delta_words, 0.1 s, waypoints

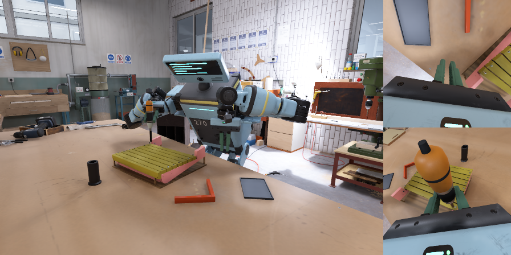R -211 200 1079, -11 56 -82, -99 0 13, 34. L 131 268 828, 0 100 -1, -96 0 29, 11. Base. Camera 1153, 0 22 98, 100 0 0

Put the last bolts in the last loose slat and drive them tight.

R right 1 away 1 tipaway 0 close 34 L left 1 away 1 tipaway 0 B499500500
